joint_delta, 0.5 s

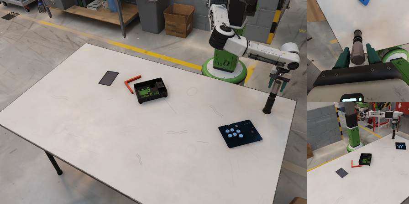R joints -15 94 -105 94 -86 74 113, 558 423 961, -1 0 -100, -11 -99 0, 50. Torso joints 453. Base. Camera 1657 374 1897, -57 -39 -73, -48 87 -9

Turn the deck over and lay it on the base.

R522555547511553543491522 B500500500
